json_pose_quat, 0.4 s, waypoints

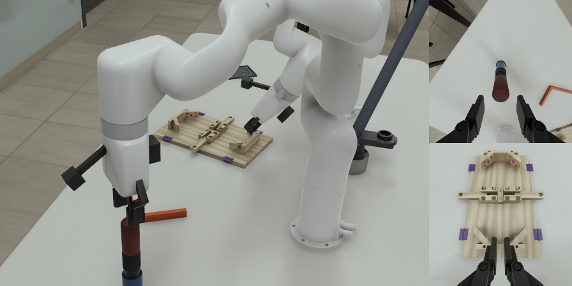R 278 11 93, 53 -15 -84, -28 -96 0, 11. L 386 689 273, 0 0 -100, 69 -72 0, 52. Camera 65 1464 896, 19 -84 -51, -97 -24 4
{"right": {"position": [0.278, 0.011, 0.093], "rotation": [0.040, 0.948, -0.137, 0.284], "gripper": 0.011}, "left": {"position": [0.386, 0.689, 0.273], "rotation": [0.002, -0.928, -0.373, 0.001], "gripper": 0.052}}

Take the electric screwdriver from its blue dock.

{"left": {"position": [0.386, 0.687, 0.215], "rotation": [-0.001, -0.928, -0.373, -0.001]}}
